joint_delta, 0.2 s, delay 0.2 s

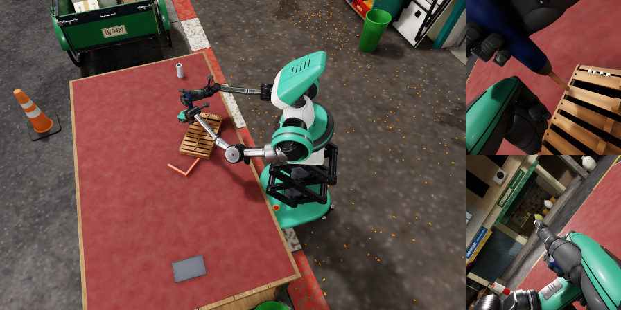R joints 48 23 -26 84 92 -28 38, 684 -41 222, 14 99 5, 99 -14 1, 0, tips 66 95 80, 22 48 83, 5 43 81, -12 40 75, -29 48 78. L joints 73 3 -46 58 42 -67 -1, 682 -36 63, 0 0 -100, -79 61 0, 0, tips 21 -44 81, 17 -48 125, 7 -43 74, -10 -40 66, -22 -39 59. Torso joints 176. Base. Camera 129 1146 1579, 13 -55 -83, -98 -21 -2

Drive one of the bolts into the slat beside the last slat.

R501503499505496500509500t498501500i500499495m500500494r500500496l500500499 L500501500503500499501501t500500500i500499500m500500500r500500500l501500500 B500500500
